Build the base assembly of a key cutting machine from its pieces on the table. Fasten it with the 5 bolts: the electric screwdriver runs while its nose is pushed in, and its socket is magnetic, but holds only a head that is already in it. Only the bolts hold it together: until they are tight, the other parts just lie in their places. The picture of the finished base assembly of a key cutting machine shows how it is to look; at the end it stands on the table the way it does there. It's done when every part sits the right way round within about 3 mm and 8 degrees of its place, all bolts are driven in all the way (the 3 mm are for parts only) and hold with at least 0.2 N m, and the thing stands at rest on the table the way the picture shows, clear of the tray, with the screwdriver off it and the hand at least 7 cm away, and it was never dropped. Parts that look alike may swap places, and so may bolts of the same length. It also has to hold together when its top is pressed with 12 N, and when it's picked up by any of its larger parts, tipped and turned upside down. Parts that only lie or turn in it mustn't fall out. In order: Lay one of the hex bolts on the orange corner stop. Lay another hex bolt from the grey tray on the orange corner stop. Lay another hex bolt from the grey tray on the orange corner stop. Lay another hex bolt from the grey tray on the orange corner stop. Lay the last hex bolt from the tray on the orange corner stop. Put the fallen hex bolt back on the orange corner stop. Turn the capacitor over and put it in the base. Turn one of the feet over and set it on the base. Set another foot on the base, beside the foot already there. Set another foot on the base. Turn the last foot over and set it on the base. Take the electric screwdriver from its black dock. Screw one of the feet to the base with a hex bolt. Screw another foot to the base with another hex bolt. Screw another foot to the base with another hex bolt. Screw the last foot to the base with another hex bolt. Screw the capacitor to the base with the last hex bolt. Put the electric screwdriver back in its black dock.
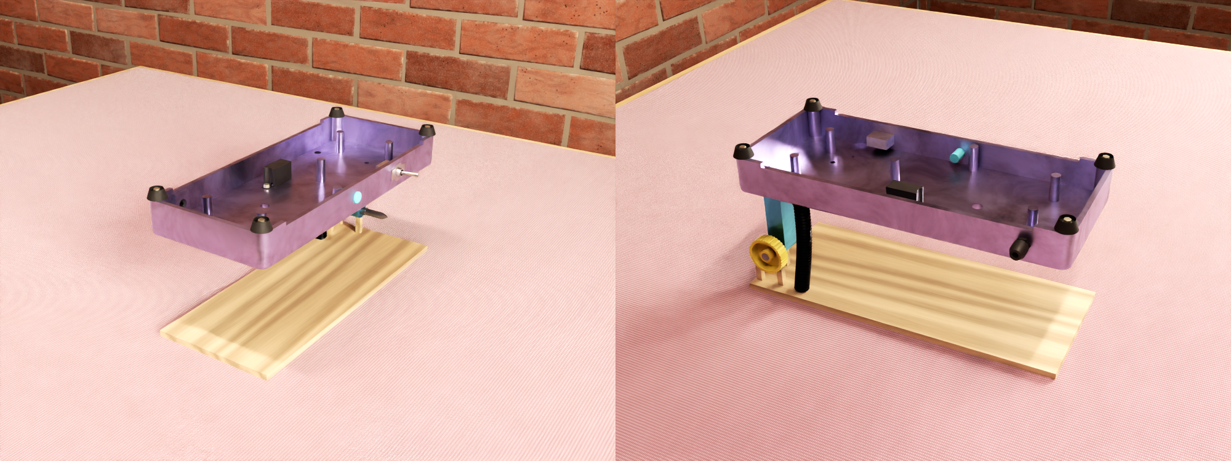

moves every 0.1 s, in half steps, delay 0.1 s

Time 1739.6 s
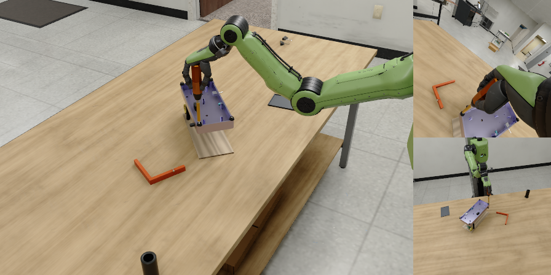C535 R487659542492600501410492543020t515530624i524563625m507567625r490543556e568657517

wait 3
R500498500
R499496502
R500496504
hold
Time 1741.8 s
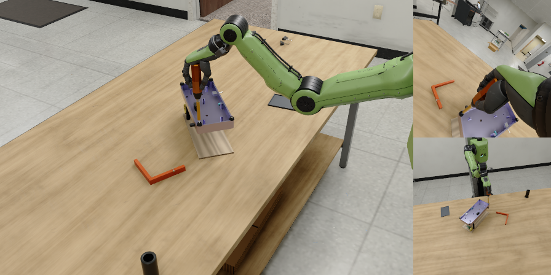C535 R487659543492600501410492543021t515529624i524564625m506567625r490543556e568657518

Ri499494498
Rt500521493
hold
hold
Rm500487494
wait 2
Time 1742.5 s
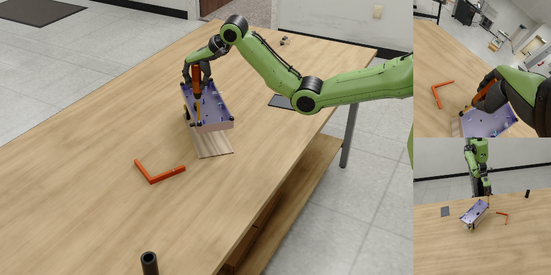C535 R487659543492600501410492543021t515529624i524564625m506567625r490543556e568657518

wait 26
Ri498493498
hold
hold
hold
hold
hold
hold
hold
hold
hold
hold
Rm500487495
hold
hold
hold
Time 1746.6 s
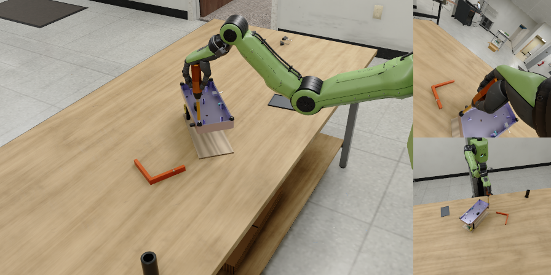C535 R487659543492600501410492543021t515530624i523564625m506567625r490543556e568657518

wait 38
Ri499494498
hold
hold
hold
hold
hold
hold
hold
hold
hold
hold
hold
hold
hold
hold
hold
hold
hold
hold
hold
hold
hold
R501498498
R501498496
R502498494
hold
hold
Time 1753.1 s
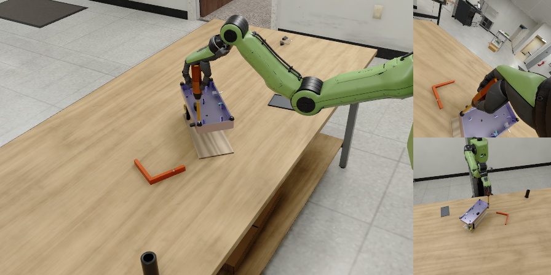C535 R487659542492600501410492543021t515530624i523564625m506567625r490543556e568657517

R500500500
hold
R501500498
R503500499
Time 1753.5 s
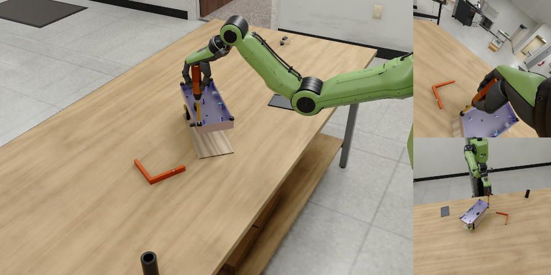C535 R487660543492600501410492543021t515530624i523564625m506567625r490543556e568657517

R503500499
R500502500
hold
R500502500501500498500
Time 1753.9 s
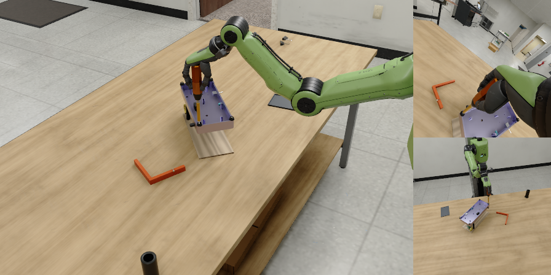C535 R487660542492600501410492543021t515530624i523564625m506567625r490543556e568658517

hold
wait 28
R500500500
R500496500
hold
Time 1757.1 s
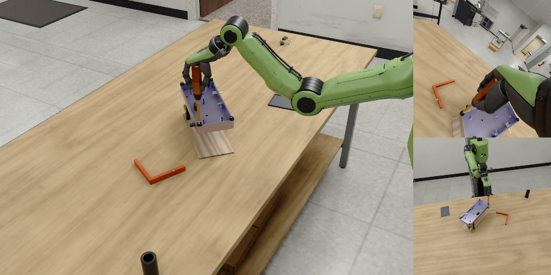C535 R487660542492600501410492543021t515530624i524564625m506567625r490543556e568657517

hold
R502496501
hold
hold
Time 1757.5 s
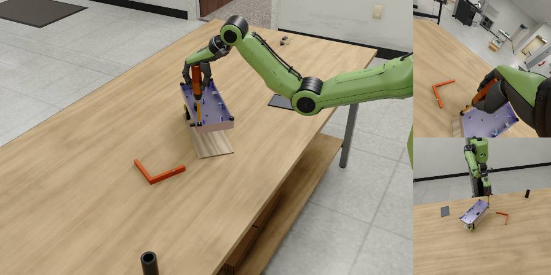C535 R487660543492600501410492543021t515530624i524564625m506567625r490543556e568657517

hold
hold
hold
hold
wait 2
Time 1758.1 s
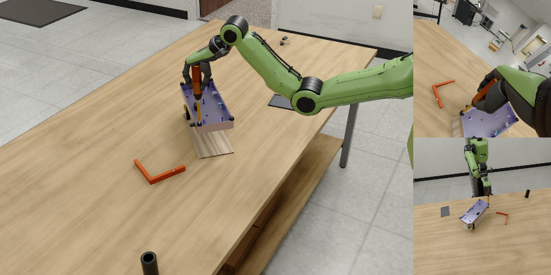C535 R487660543492600501410492543021t515530624i524564625m506567625r490543556e568657517

hold
hold
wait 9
Ri499494499
hold
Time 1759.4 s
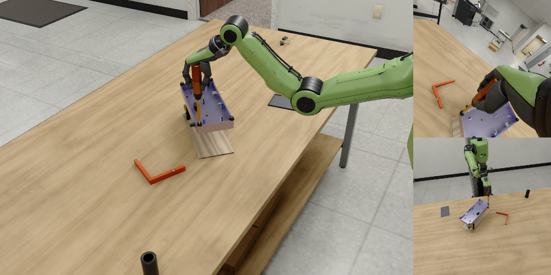C535 R487660543492600501410492543021t515530624i524564625m506567625r490543556e568657517

Rm500486494
hold
Ri499494498
hold
hold
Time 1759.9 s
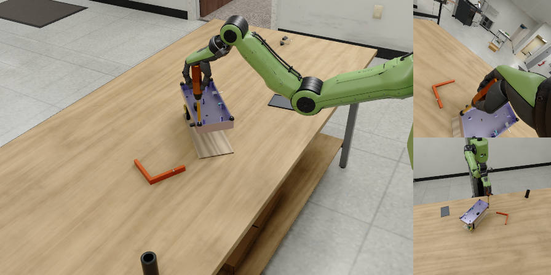C535 R487660543492600501410492543021t515530624i524564625m506567625r490543556e568657517

hold
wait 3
R501494498
hold
hold
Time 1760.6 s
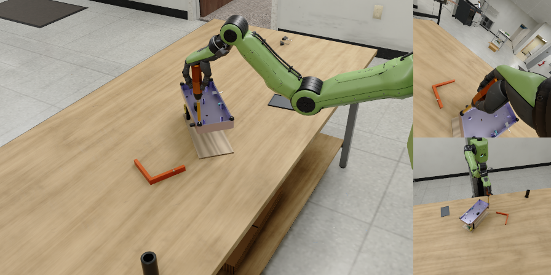C535 R487659543492600501410492543021t515530624i524564625m506567625r490543556e568657517

R501498498
hold
R501498498500500500500
hold
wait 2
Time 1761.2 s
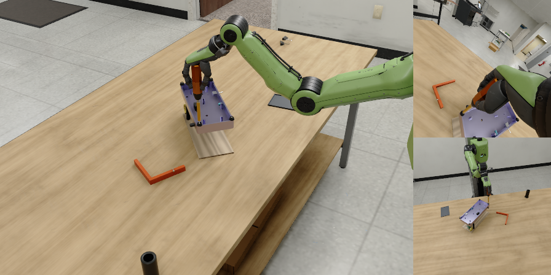C535 R487659542492600501410493543021t515530624i524564625m506567625r490543556e567657517

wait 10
Rt501521492
hold
hold
hold
hold
hold
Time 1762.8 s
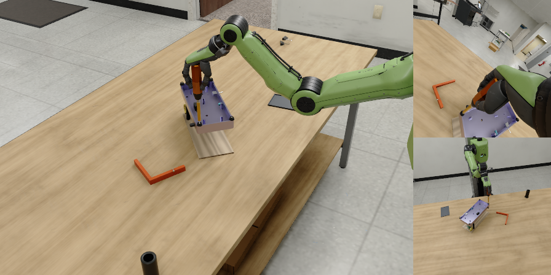C535 R487659542492600501410493543021t515529624i524564625m506567625r490543556e567657517

hold
Rt502521493
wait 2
Rt501521493
hold
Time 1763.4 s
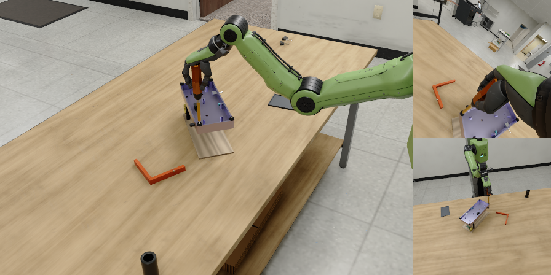C535 R487659542492600501410493543021t515529624i524564625m506567625r490543556e567657517

hold
hold
hold
R499496502
hold
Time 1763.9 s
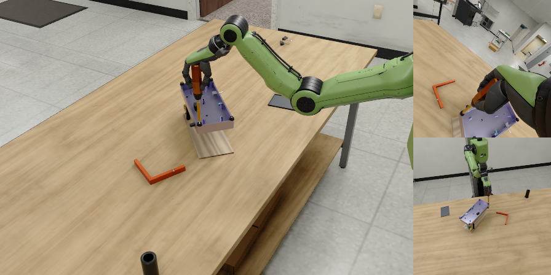C535 R487659542492600501410493543021t515529624i524564625m506567625r490543556e567657517

hold
R502500501
hold
R501500498
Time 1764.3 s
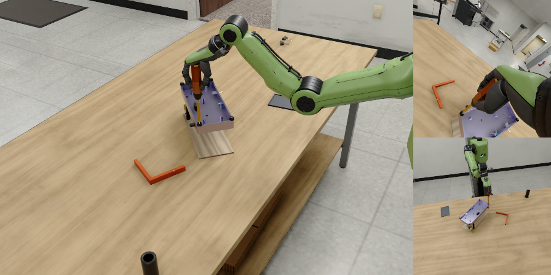C535 R487660543492600501410493543021t515529624i524564625m506567625r490543556e567657517

R501500498
R501502498
hold
R502500501
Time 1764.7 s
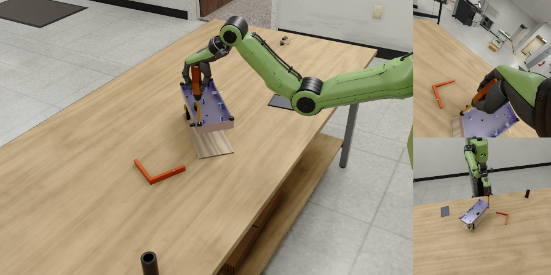C535 R487660543492600501410493543021t515529624i524564625m506567625r490543556e568657517

hold
hold
hold
hold
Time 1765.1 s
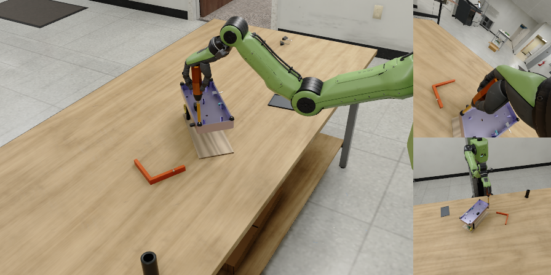C535 R487660543492600501410492543021t515529624i524564625m506567625r490543556e568657517

hold
hold
hold
hold
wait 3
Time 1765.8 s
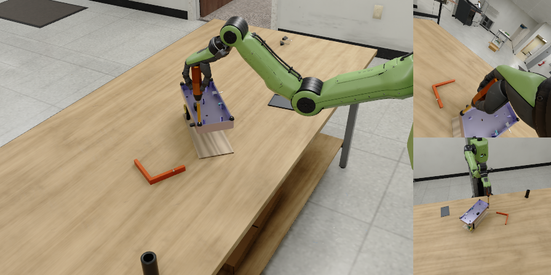C535 R487660543492600501410493543021t515529624i524564625m506567625r490543556e568657517

hold
Rt500521493
hold
hold
Rt501521493
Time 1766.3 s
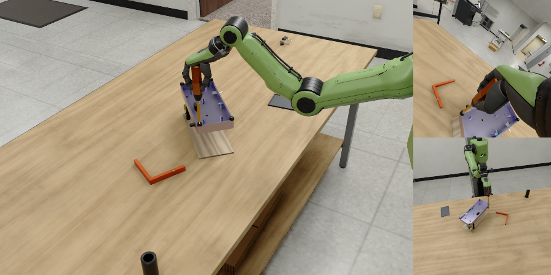C535 R487660543492600501410493543021t515529624i524564625m506567625r490543556e568657517

hold
hold
hold
hold
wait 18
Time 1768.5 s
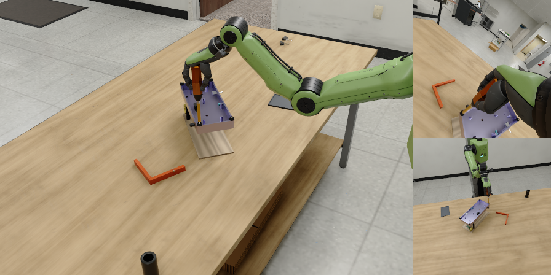C535 R487660543492600501410493543021t515529624i524564625m506567625r490543556e568657517

hold
hold
Rt502521493
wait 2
Rt501521493
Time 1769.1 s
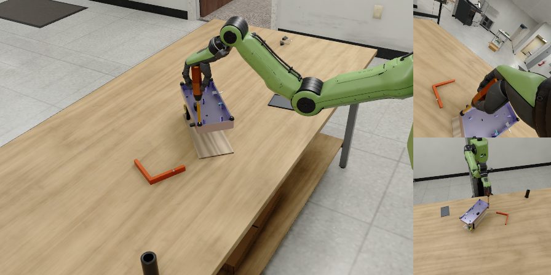C535 R487660543492600501410493543021t515529624i524564625m506567625r490543556e568657517

hold
hold
hold
hold
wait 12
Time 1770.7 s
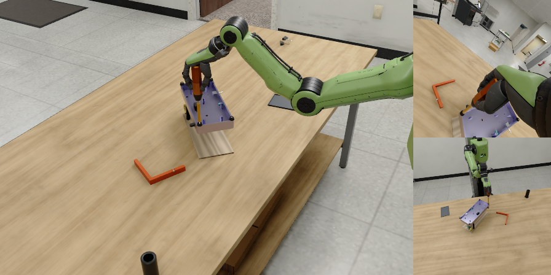C535 R487660543492600501410493543021t515529624i524564625m506567625r490543556e568657517

hold
hold
hold
hold
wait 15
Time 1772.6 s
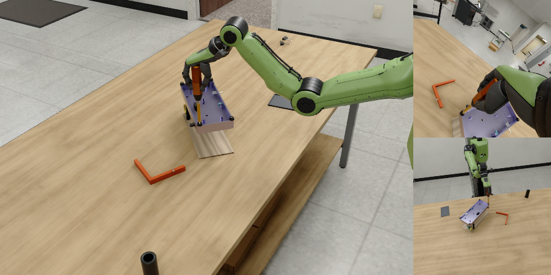C535 R487660543492600501410493543021t515529624i524564625m506567625r490543556e568657517

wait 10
Ri500495498
hold
hold
Ri499495499
hold
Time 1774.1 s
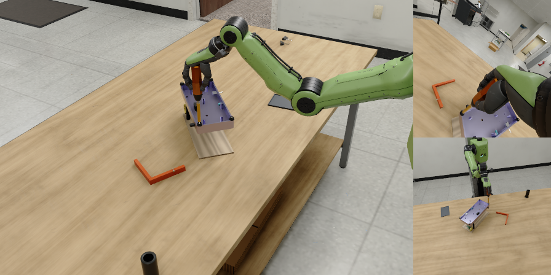C535 R487660543492600501410493543021t515529624i524564625m506567625r490543556e568657517

R500498500
R498498499
hold
hold
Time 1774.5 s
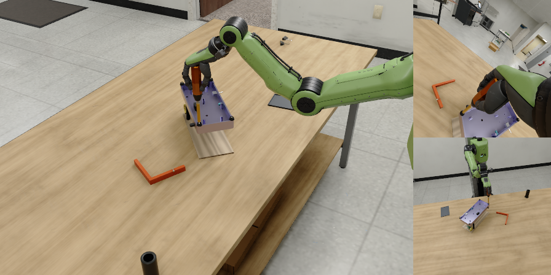C535 R487661543492600501410493543021t515529624i524564625m506567625r490543556e568657517

R498496499
R497496501
hold
R500498500
